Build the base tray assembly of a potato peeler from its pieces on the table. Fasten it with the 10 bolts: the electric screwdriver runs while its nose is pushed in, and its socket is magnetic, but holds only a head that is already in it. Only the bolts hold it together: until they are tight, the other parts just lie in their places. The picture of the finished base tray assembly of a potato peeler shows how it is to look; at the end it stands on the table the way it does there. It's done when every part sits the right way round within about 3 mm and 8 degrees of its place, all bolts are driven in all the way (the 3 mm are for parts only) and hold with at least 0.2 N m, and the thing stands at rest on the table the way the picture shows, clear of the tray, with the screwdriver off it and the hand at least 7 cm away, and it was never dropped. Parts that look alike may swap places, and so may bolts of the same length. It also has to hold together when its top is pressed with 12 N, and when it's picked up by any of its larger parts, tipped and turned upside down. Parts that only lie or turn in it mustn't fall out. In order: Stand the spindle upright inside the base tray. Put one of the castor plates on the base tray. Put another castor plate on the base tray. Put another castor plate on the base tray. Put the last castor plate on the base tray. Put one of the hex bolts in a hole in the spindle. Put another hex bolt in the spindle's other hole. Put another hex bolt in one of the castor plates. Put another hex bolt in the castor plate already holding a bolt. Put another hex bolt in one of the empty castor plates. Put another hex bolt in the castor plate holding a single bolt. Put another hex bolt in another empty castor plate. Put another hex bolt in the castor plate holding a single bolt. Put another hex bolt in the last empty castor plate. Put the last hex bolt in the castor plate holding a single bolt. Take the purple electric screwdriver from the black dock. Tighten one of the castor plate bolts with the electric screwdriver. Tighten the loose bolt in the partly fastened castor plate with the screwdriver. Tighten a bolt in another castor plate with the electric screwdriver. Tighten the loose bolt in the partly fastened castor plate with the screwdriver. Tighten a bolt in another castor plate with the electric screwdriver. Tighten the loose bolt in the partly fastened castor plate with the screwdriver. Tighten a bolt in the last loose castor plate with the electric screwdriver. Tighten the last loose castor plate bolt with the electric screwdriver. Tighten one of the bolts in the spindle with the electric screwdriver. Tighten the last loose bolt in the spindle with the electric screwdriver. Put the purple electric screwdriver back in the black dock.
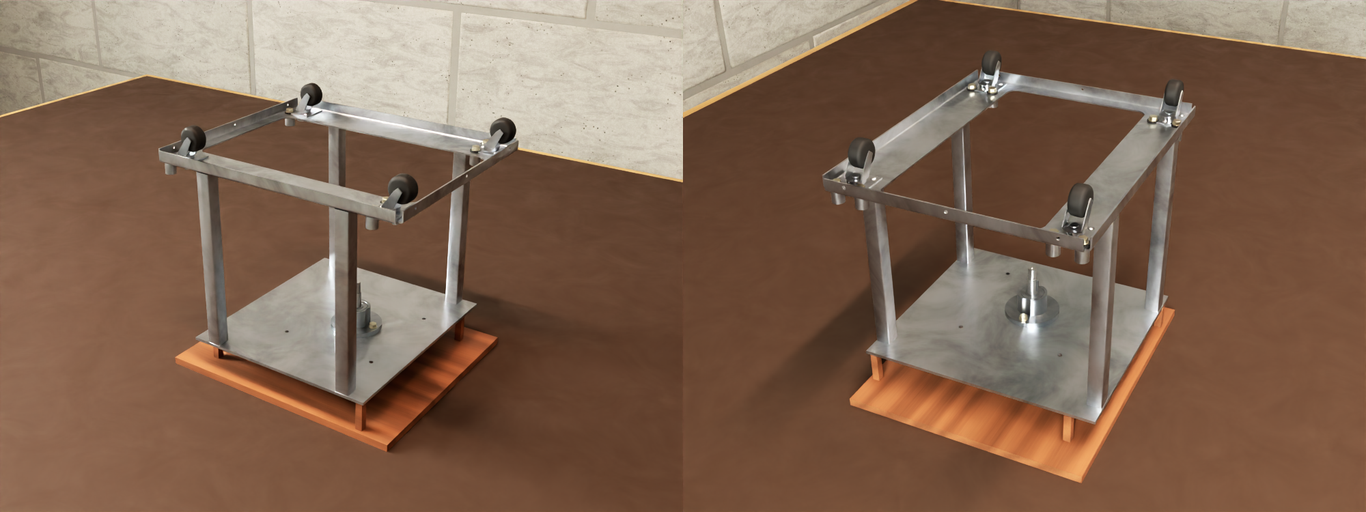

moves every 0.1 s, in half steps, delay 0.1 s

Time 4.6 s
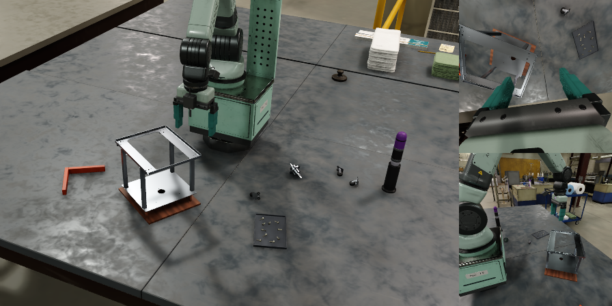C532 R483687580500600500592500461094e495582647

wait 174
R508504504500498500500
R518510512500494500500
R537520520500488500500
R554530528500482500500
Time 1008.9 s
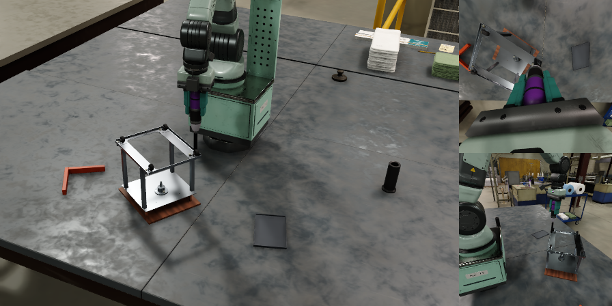C532 R483677589500600501598500481033e494577658

hold
hold
hold
hold
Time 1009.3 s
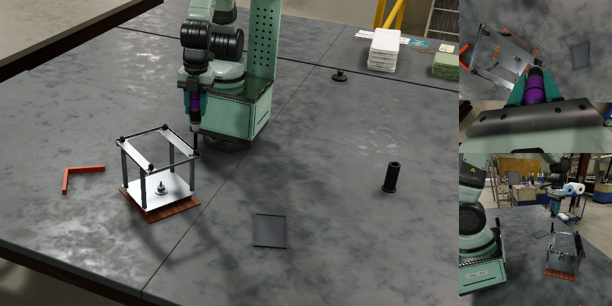C532 R483677589500600501598500481033e494577658

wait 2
R500506500
R500504500
R500500500
R500490500
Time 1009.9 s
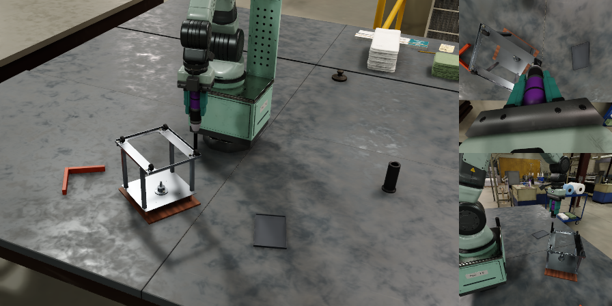C532 R483677589500600501598500481033e494577658

R499478498
R497468495
R494458492
R488466487
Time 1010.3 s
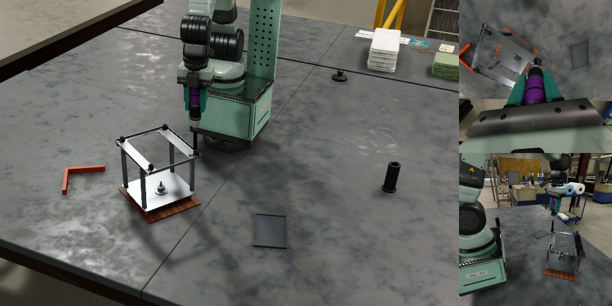C532 R483674589500600500598500481033e495577660

R483476483
R483486483
R490494485
R494496492
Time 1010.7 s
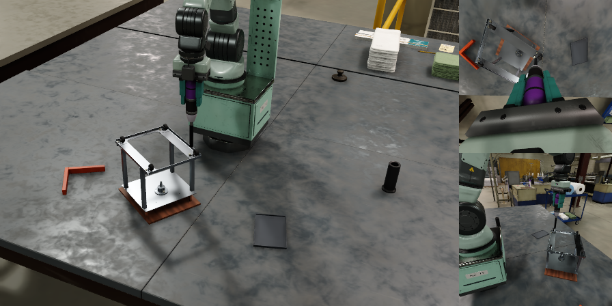C532 R480668585500600500598500481033e494577659

R498498497
hold
hold
hold
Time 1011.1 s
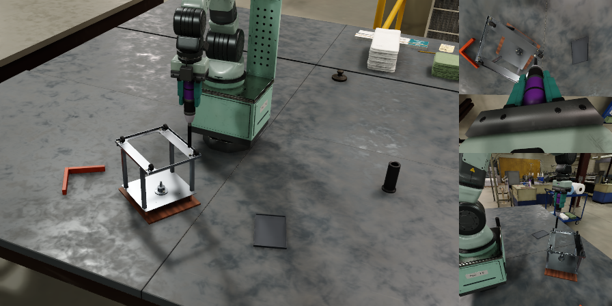C532 R479668584500600500598500481033e493577658

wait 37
R501500502
R501506504
R499510506
R497510507
R499510506
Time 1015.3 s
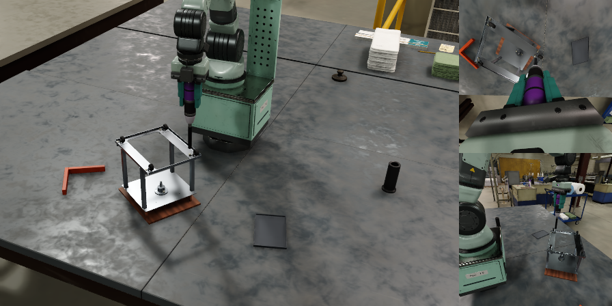C532 R479669585500600500598500481033e494577658

R500510503
R500510500
R500510500
R500508500
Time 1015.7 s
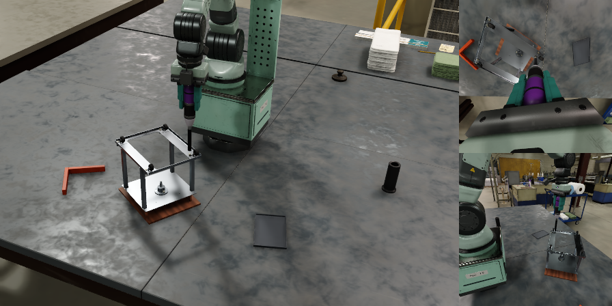C532 R479672586500600500598500481033e493577658

R500504500
R501502502
R501502502
R500502500
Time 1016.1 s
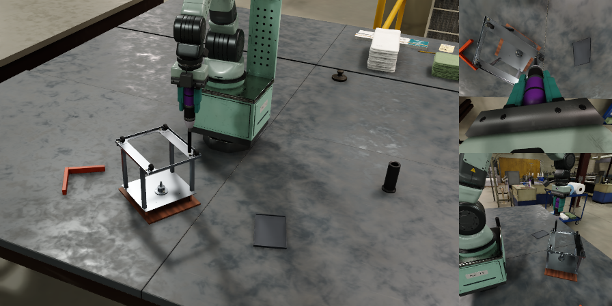C532 R479673586500600500598500481033e493578657

R500502500
R500502500
hold
hold
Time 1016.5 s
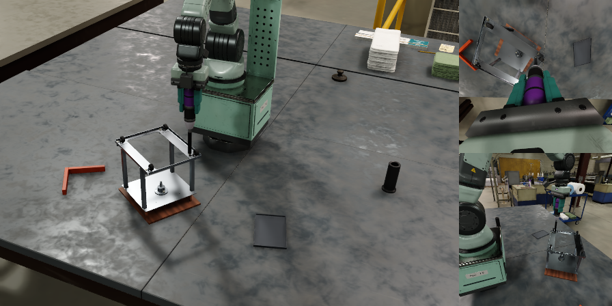C532 R479674586500600500598500481033e493578657

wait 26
R500500500
hold
hold
hold
hold
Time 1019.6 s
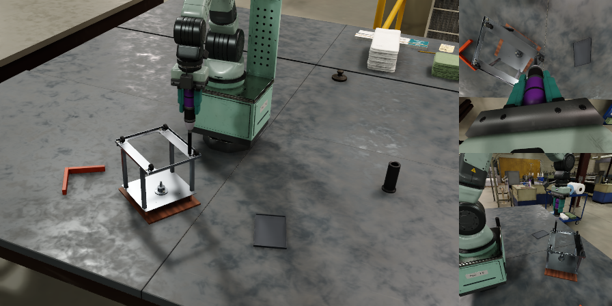C532 R479675586500600500598500481033e493578657

hold
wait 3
R500502500
R500504500
R500506500
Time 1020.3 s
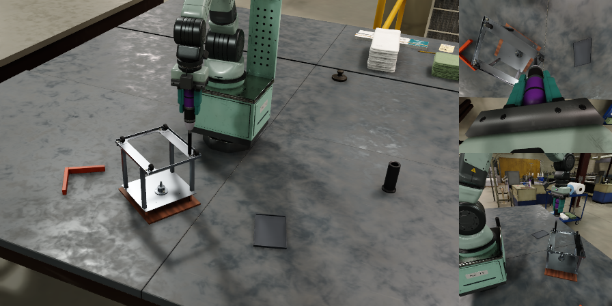C532 R479675586500600500598500481033e493578657

R500508500
R499506498
hold
R499504498
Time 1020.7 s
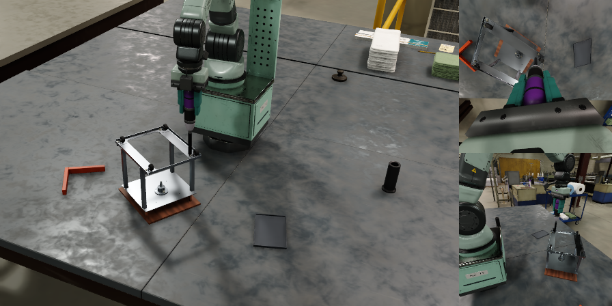C532 R479675586501600501598500481033e493578656

hold
hold
hold
hold
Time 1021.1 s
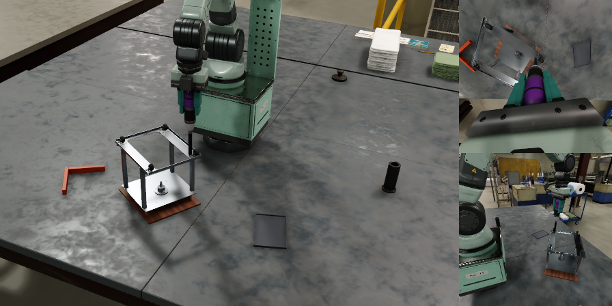C532 R479676586501600501598499481033e493578656

hold
hold
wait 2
R499500498
hold
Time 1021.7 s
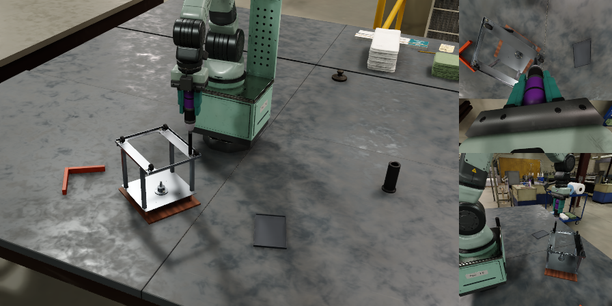C532 R479676586501600501598499481033e493578656

R499500498
R497498500
hold
R500498500
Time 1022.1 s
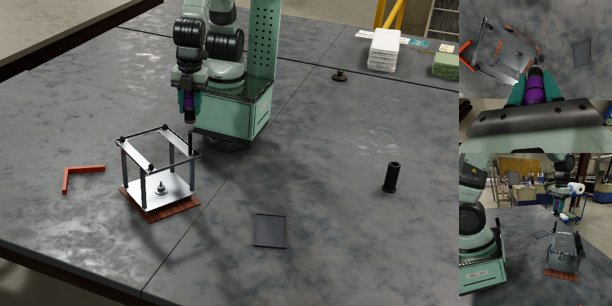C532 R479675586501600501598499481033e493578656

hold
R501498502
hold
hold
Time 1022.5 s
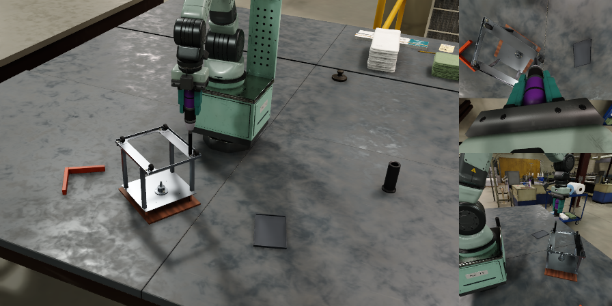C532 R479675586500600500598500481033e493578657

R503498500
hold
hold
R500500500
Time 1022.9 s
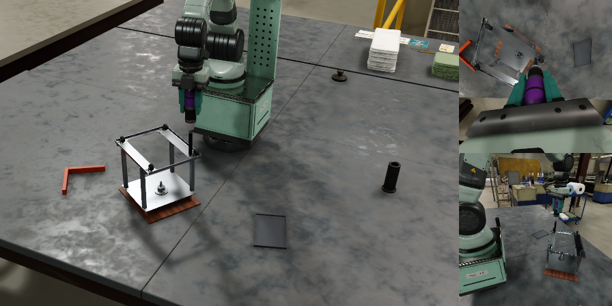C532 R479675586500600500598500481033e493578657

hold
hold
hold
hold
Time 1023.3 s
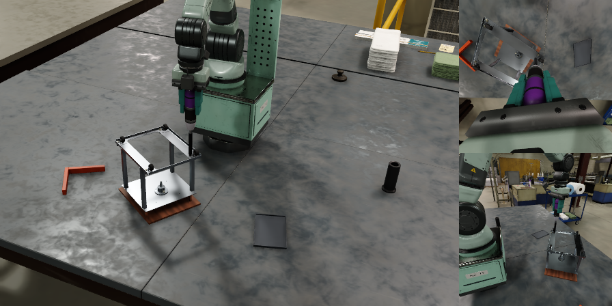C532 R479675586500600500598500481033e493578657

hold
hold
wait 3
R500500500
R500504500
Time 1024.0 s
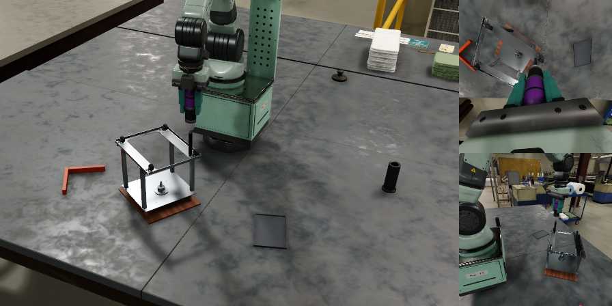C532 R479675586500600500598500481033e493578657

R500506500
hold
R500506500
hold
R500506500
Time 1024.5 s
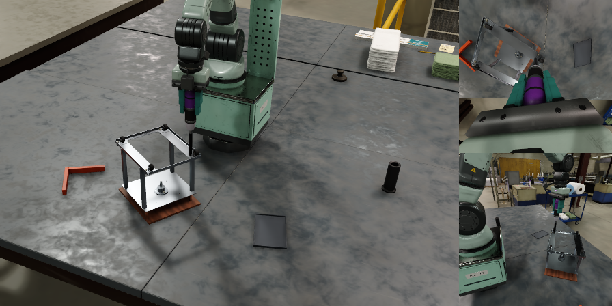C532 R479676586500600500598500481033e493578657

R500508500
hold
hold
hold
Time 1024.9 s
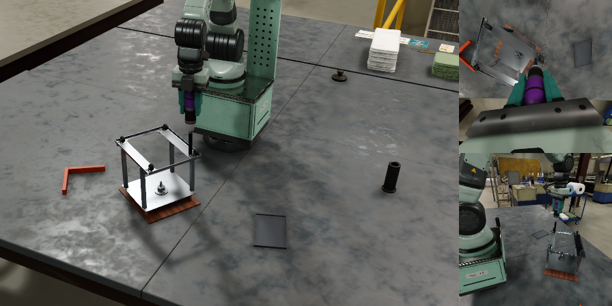C532 R479676586500600500598500481033e493578656

R500506500
hold
R500508500
hold
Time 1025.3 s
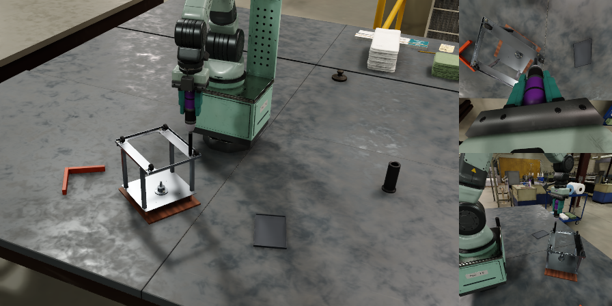C532 R479676586500600500598500481033e493578656

hold
hold
hold
R500508500
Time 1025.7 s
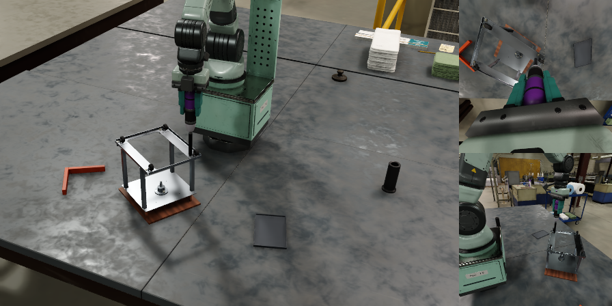C532 R479676586500600500598500481033e493578656

hold
hold
hold
hold
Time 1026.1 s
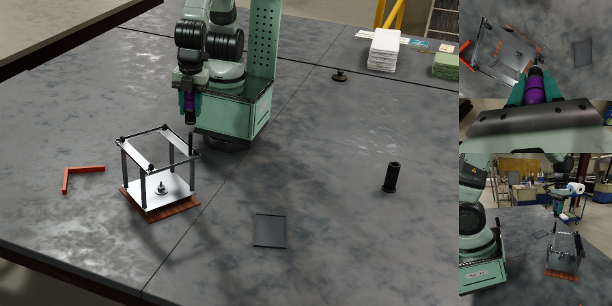C532 R479677586500600500598500481033e493578656

hold
R500508500
hold
hold
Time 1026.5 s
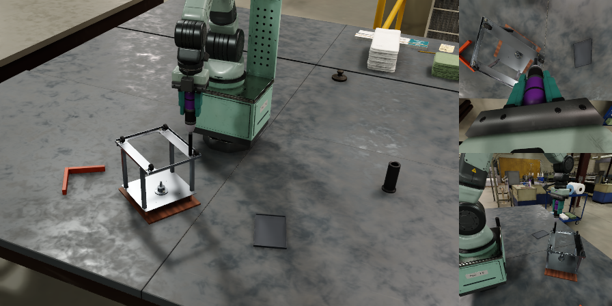C532 R479677586500600500598500481033e493578656

hold
hold
hold
hold
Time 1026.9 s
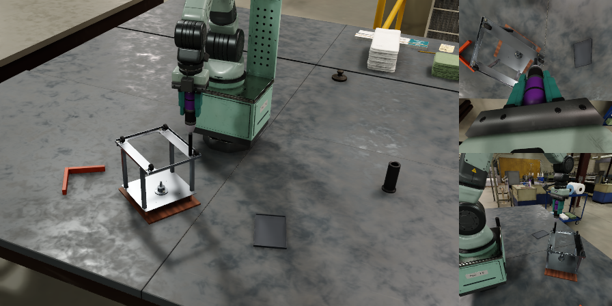C532 R479677586500600500598500481033e493578656

R500508500
hold
hold
hold
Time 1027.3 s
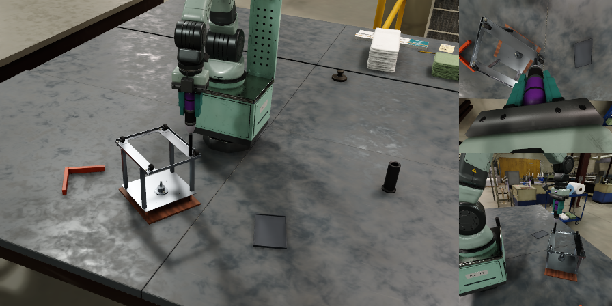C532 R479677586500600500598500481033e493578656

hold
hold
hold
hold
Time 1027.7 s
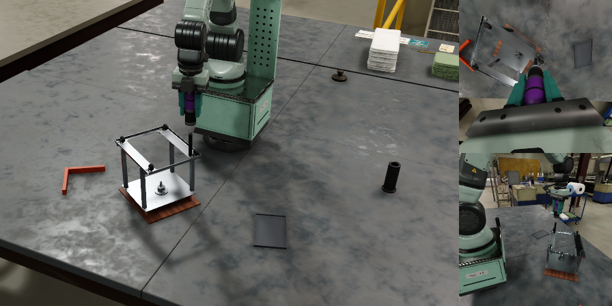C532 R479677586500600500598500482033e493578656

hold
hold
hold
hold
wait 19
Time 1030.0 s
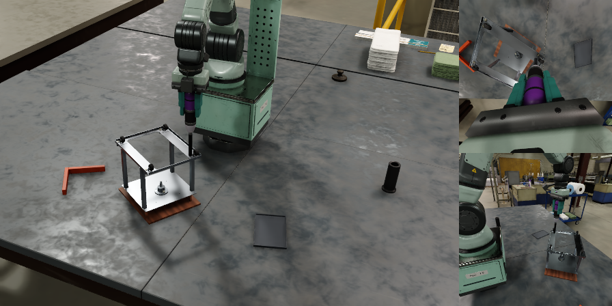C532 R479677586500600500598500481033e493578656

hold
hold
hold
hold
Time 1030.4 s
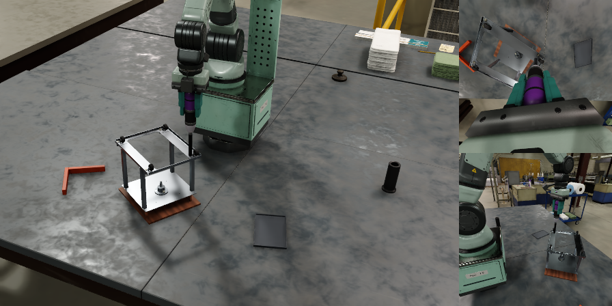C532 R479677586500600500598500481033e493578656

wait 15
R500502500
R500494500
R500482500
R497470500
R486456500
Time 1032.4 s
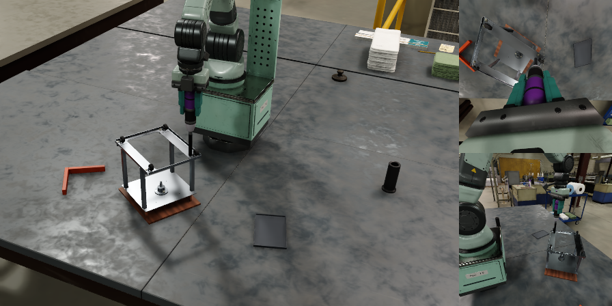C532 R479676586500600500598500481033e493578657

R471456501
R448464500
R433482499
R426506499
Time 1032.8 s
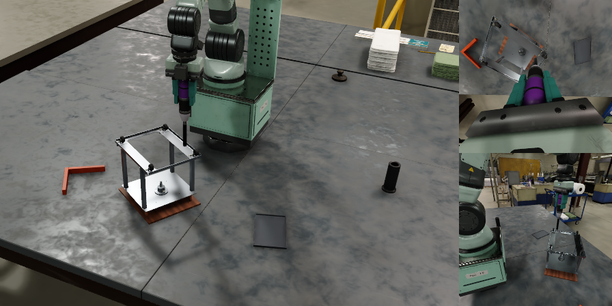C532 R475668586500600500598500481033e492577659

R433530499
R451556501
R473572500
R487586499
